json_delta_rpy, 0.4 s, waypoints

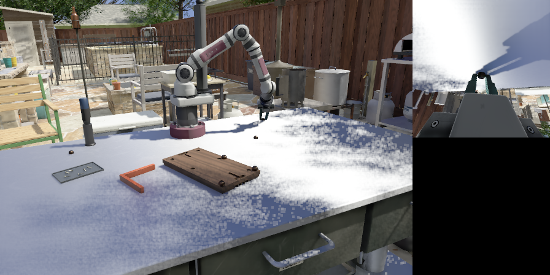R -20 440 18, -57 29 -77, -46 -89 0, 19. Camera 1343 -471 444, -88 37 -31, 40 92 -3

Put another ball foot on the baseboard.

{"arm": {"position": {"x": 24.4, "y": -5.9, "z": 53.4}, "rotation": {"roll": 1.1, "pitch": -1.8, "yaw": 1.5}, "grip": 0.20}}
